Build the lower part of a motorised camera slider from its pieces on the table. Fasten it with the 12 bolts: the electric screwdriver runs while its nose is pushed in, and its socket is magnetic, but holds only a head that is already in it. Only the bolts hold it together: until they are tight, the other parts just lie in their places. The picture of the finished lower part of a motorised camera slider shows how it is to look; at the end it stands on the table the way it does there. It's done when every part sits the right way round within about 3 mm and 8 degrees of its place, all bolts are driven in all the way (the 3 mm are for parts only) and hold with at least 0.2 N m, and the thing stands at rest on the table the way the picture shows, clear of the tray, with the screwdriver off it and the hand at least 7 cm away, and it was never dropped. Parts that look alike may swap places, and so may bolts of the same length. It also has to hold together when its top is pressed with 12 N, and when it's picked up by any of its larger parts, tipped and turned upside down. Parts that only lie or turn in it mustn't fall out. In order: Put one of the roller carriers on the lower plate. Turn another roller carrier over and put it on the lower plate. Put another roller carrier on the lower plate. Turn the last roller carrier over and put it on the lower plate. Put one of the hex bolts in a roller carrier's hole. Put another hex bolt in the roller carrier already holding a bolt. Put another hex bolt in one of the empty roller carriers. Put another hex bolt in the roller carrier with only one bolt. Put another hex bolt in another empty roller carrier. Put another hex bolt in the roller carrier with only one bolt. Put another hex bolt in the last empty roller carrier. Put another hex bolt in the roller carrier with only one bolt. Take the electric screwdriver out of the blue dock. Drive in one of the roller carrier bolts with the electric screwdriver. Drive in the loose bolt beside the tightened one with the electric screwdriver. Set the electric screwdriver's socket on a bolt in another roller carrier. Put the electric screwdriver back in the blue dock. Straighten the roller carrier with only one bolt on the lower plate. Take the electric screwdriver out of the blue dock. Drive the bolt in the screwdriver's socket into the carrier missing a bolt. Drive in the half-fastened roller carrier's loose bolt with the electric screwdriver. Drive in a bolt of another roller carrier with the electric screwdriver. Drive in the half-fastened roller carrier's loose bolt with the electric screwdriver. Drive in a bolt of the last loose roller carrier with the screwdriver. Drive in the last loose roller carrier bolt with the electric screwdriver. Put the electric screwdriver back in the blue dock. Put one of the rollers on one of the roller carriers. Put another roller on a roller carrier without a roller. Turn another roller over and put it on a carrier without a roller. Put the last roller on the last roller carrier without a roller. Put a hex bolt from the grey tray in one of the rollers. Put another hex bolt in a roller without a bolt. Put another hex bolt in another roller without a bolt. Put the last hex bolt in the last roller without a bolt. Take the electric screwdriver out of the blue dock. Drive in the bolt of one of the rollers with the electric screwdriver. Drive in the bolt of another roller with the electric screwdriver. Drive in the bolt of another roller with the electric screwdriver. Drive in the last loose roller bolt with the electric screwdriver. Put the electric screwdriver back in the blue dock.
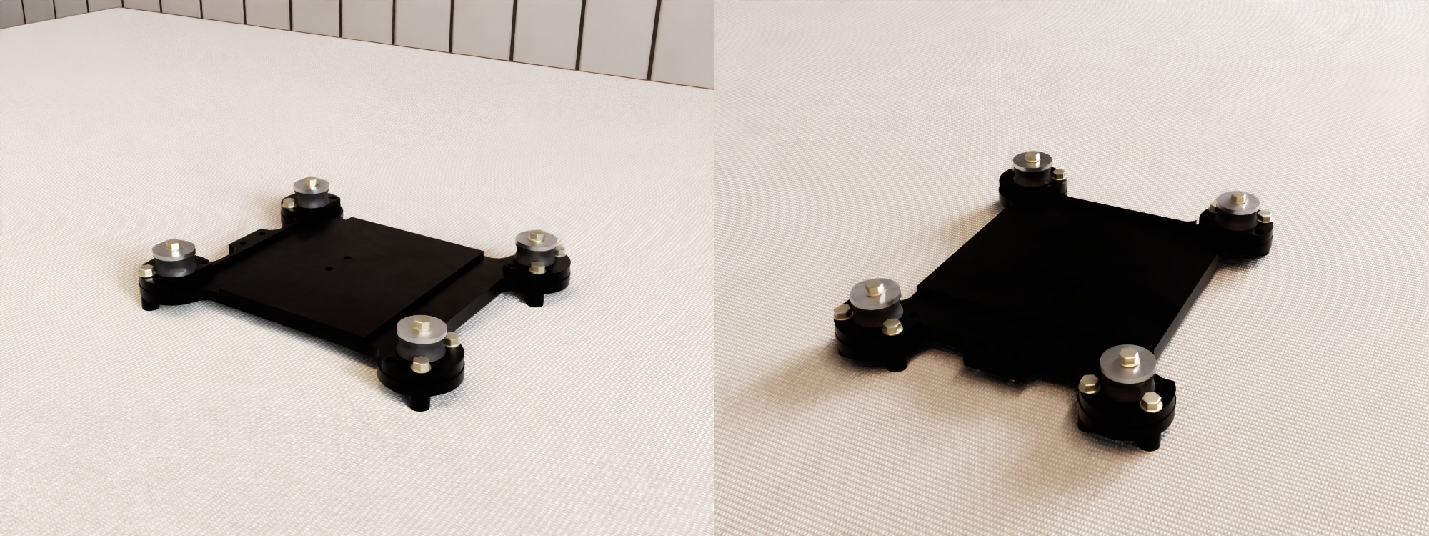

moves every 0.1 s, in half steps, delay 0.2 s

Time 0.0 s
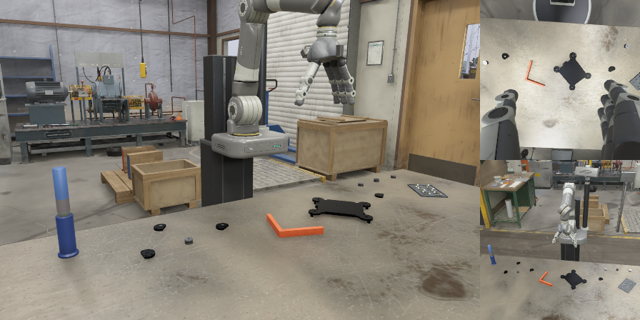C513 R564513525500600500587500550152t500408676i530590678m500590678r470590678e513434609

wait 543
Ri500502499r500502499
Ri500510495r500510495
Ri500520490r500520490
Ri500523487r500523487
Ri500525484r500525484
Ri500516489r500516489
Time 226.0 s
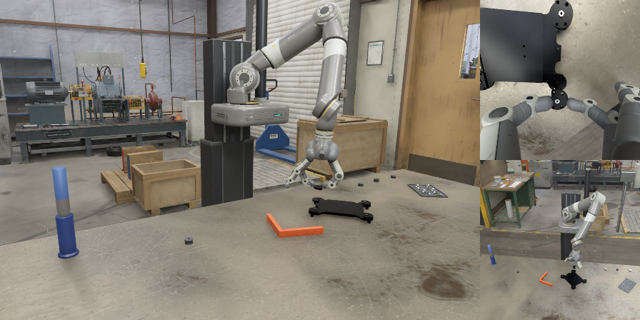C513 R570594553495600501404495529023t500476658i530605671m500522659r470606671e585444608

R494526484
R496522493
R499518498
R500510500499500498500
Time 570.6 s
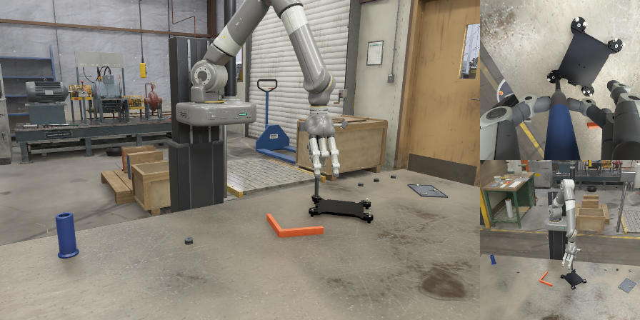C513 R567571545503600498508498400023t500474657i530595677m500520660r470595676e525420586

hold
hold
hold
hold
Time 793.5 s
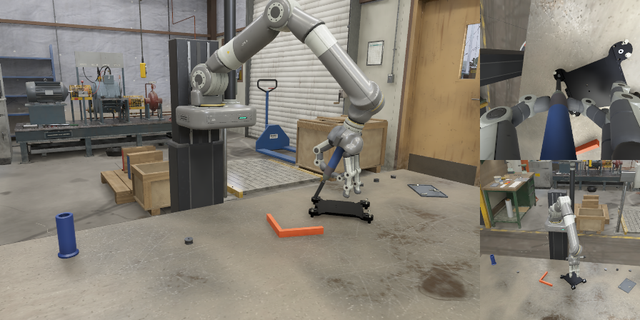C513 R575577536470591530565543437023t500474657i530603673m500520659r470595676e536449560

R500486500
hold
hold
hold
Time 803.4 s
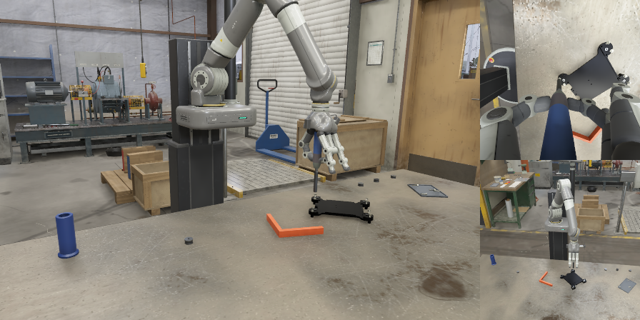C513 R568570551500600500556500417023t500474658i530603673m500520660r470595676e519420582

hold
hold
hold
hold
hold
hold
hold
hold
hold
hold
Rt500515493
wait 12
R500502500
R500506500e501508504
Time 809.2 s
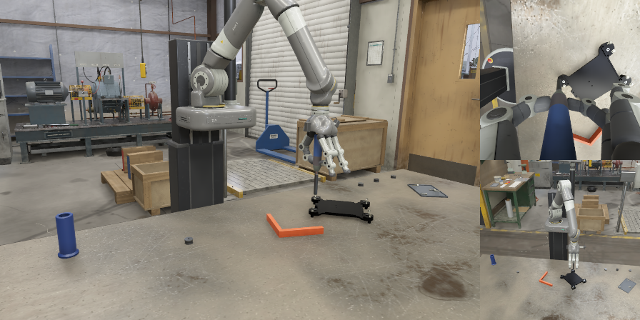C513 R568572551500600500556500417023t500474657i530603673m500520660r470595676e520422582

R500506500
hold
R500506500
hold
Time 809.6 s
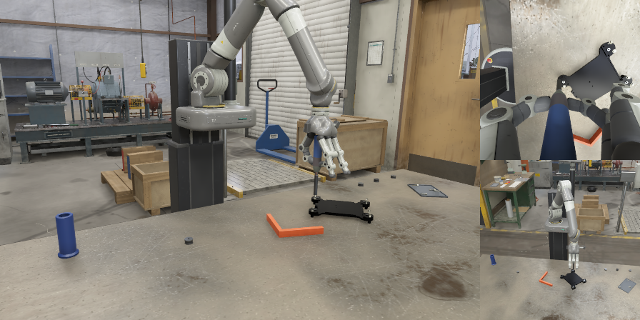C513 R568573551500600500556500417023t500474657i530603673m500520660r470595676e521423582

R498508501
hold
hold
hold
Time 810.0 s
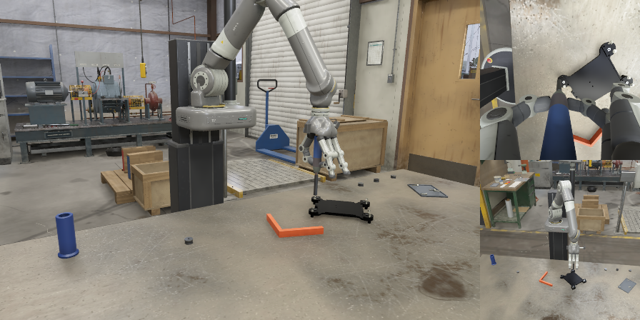C513 R568573551500600500556500417023t500474657i530603673m500520660r470595676e521423582

R500508500
hold
hold
R498508501
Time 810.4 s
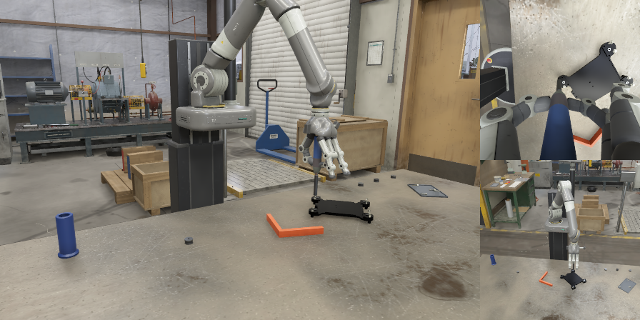C513 R568573551500600500556500417023t500474657i530603673m500520660r470595676e521423582

hold
hold
hold
hold
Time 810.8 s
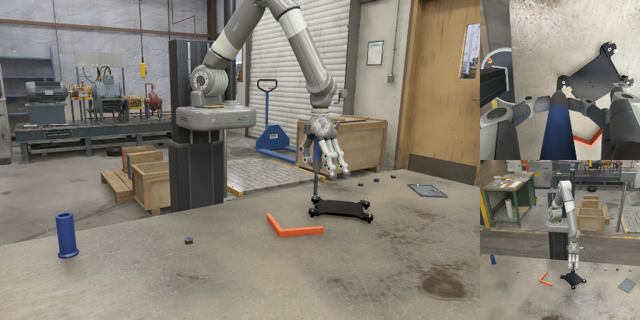C513 R568574551500600500556500417023t500474657i530603673m500520660r470595676e521423582

hold
hold
R499512498
R499516498
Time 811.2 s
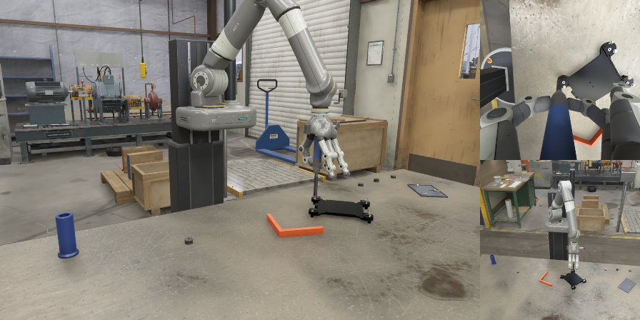C513 R568574551500600500556500417023t500474657i530603673m500520660r470595676e521423582

R500516500
R498518501
R498520501t500515493m500476487
R498520501
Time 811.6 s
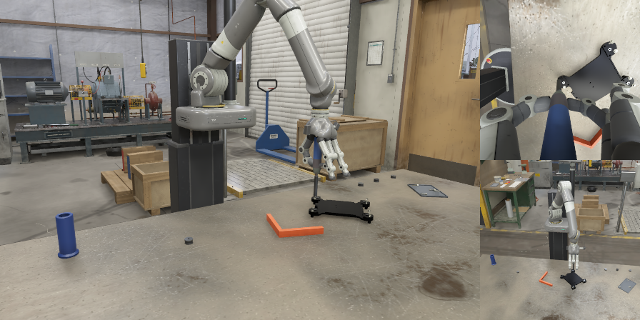C513 R568574551500600500556500417022t500474657i530603673m500520659r470595676e522424581

R498522501
hold
hold
R498522501
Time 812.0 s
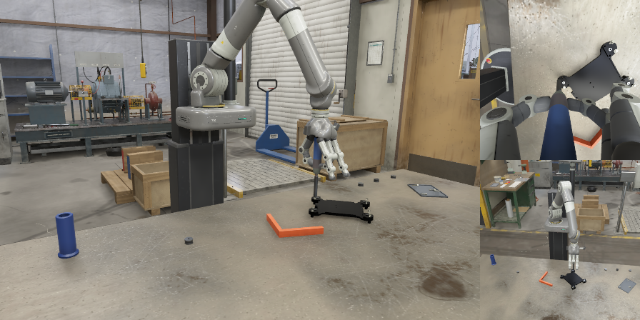C513 R568575551500600500556500417022t500474657i530603673m500520659r470595676e522424581

hold
R498522501
hold
hold
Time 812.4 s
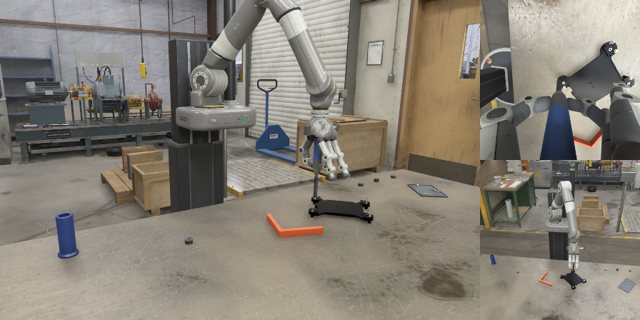C513 R568575551500600500556500417022t500474657i530603673m500520659r470595676e522424581

hold
hold
hold
R497522500
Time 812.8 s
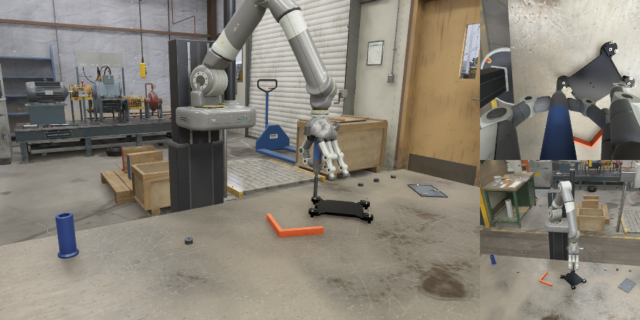C513 R568575551500600500556500417022t500474657i530603673m500520659r470595676e522424581

hold
hold
hold
R498524501
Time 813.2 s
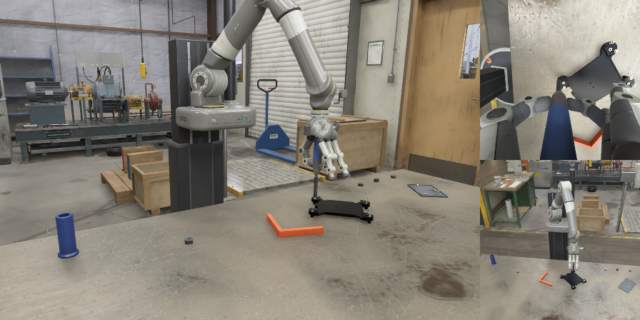C513 R568575551501600500556500417022t500474657i530603673m500520659r470595676e522424581

hold
hold
hold
hold
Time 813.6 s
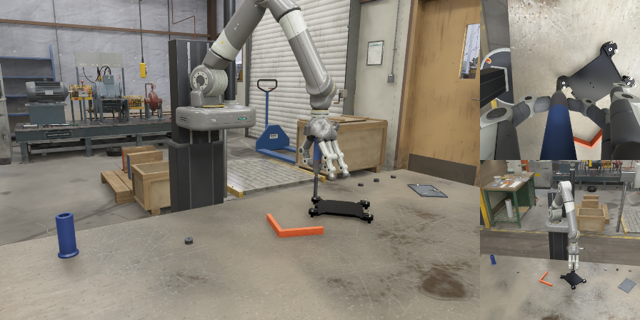C513 R568575551501600500556500417022t500474657i530603673m500520659r470595676e522424581

hold
Re508510485
hold
hold
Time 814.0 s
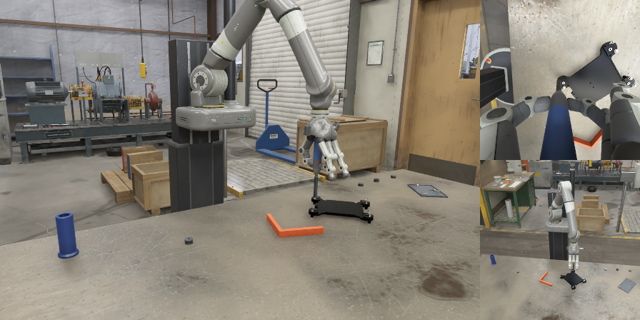C513 R568575551500600500556500417022t500474657i530603673m500520659r470595676e522424581

hold
hold
hold
hold
hold
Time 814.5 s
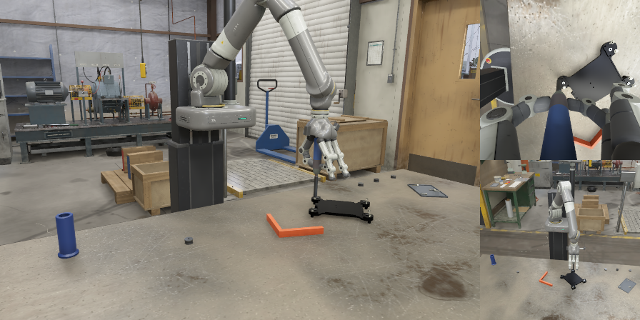C513 R568575551500600500556500417022t500474657i530603673m500520659r470595676e522424580

hold
hold
hold
hold
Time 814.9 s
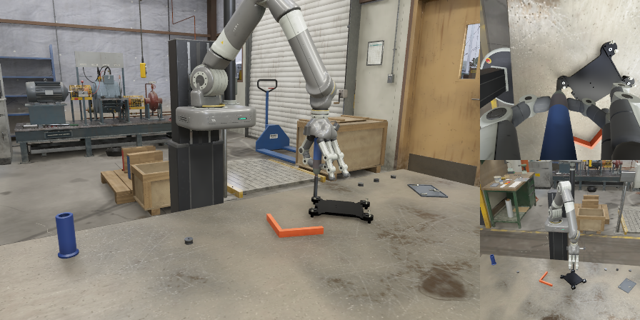C513 R568575551500600500556500417022t500474657i530603673m500520659r470595676e522424580

hold
hold
hold
hold
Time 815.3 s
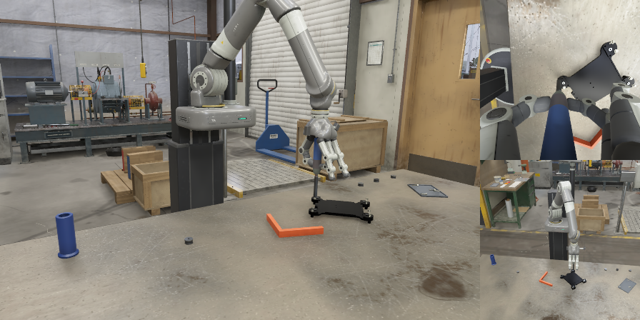C513 R568575551500600500556500417022t500474657i530603673m500520659r470595676e522424580

hold
hold
hold
hold
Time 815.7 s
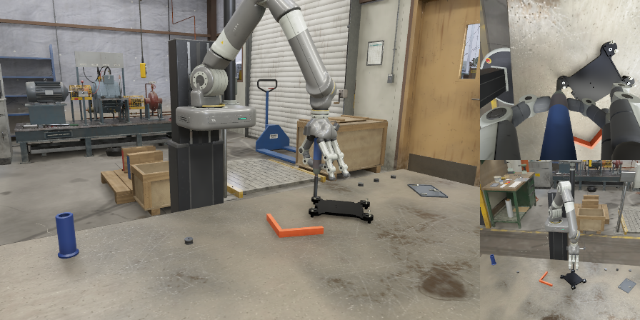C513 R568575551500600500556500417022t500474657i530603673m500520659r470595676e522424580

hold
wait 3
R502522496505500503500
R508518485513500510500
R515516477520500514500
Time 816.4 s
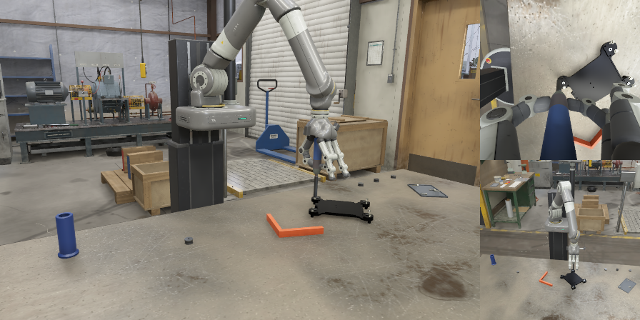C513 R568575551500600500556500417023t500474657i530603673m500520659r470595676e522424580

R516514476523500515500
R516514473524500513500
R516516473526500515500m500476486
R516516473526500515500
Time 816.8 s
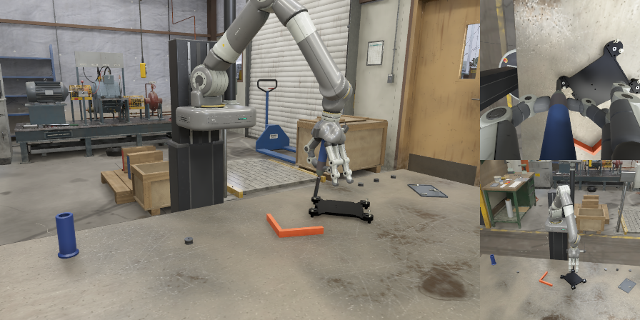C513 R572575546489598517554521419023t500474657i530603673m500519659r470595676e526432569

R516516473524500516500
R515512477522500513500
R508502485515500508500
R503492495505500503500
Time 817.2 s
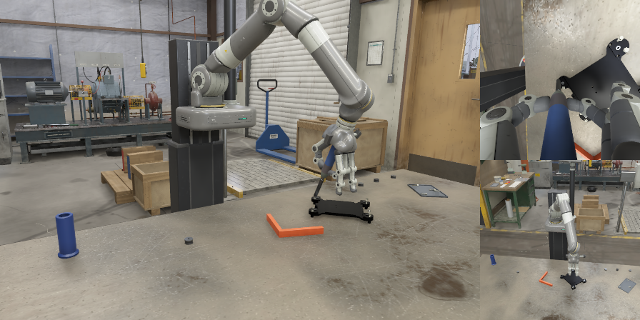C513 R575577541477591535551542424023t500473657i530603673m500519659r470595676e532446559

R500488500t500516492
R500488500500500500500
hold
hold
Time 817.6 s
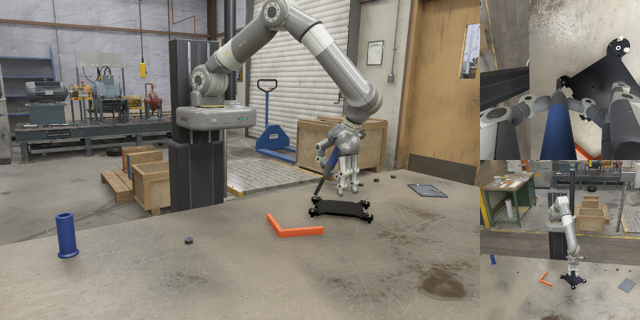C513 R575575541476589538550545426023t500474658i530603673m500520660r470595676e532447558

R500498500
hold
hold
hold
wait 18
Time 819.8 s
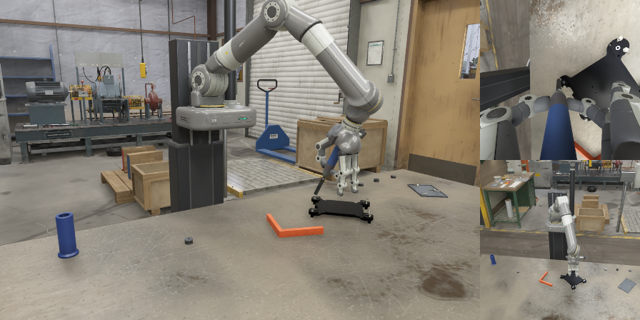C513 R575575540476589538550545426023t500474658i530603673m500520660r470595676e532447558

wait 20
R497490505495500497500
R490476513487500490500
R497462518479490484500
R511454517475478482500
R529458504479464484500
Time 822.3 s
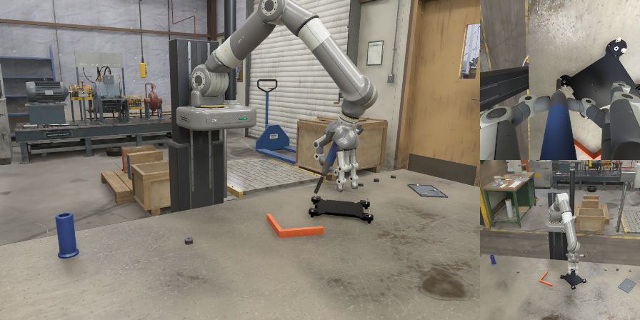C513 R574572542480593531553537423023t500474658i530603673m500520660r470595676e530442561

R545472491487454488500
R553486482492450491500
R554494480492448491500
R555496482494448490500
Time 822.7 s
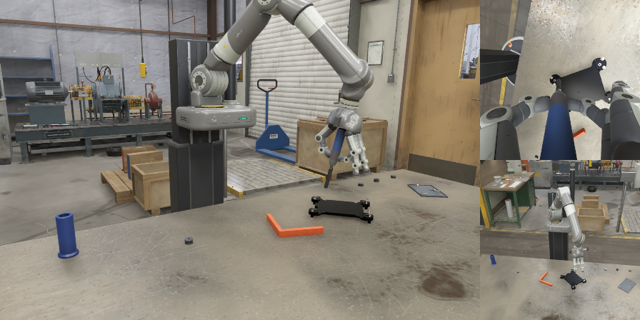C513 R584564541485598512580519443023t500474658i530603673m500520660r470595676e527433570

R553496482495450488500
R551498480495450488500
R551502480497450487500
R551506483500450487500
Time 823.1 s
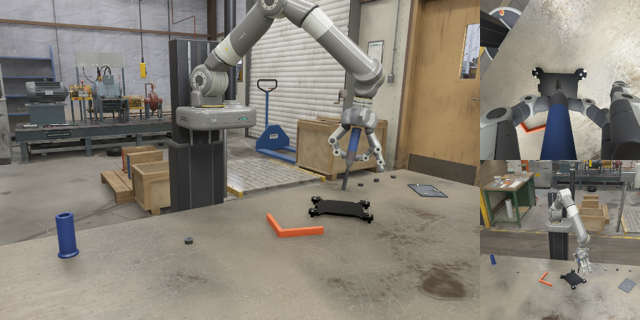C513 R596564536490599503597510479023t500474658i530603673m500520660r470595676e530436568

R550510481500450487500
R543512482498458488500
R529508488501470492500
R516504494500484494500
